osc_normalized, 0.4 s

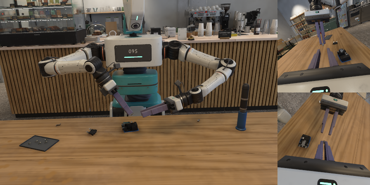R 465 -13 137, 5 55 -83, 93 29 24, 7. L 454 55 122, 21 -95 -23, -96 -16 -21, 29. Base. Camera 1406 72 552, -94 -4 -33, -3 100 -4

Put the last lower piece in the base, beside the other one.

[-0.100, 0.019, -0.073, -0.288, -0.256, 0.397, 1.00, -0.290, 0.376, 0.250, 0.314, -0.136, -0.078, 0.12, 0.000, 0.000, 0.000]
